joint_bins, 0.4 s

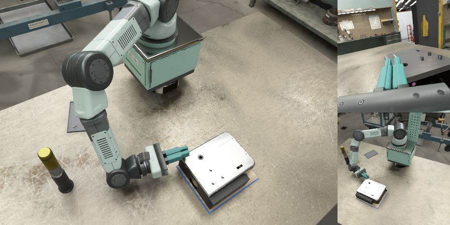R joints 65 89 27 80 41 87 27, 404 -175 104, 29 95 12, 96 -29 1, 6. Camera 662 -489 829, -46 40 -80, 57 82 8

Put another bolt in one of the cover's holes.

128 130 128 126 128 128 128 0
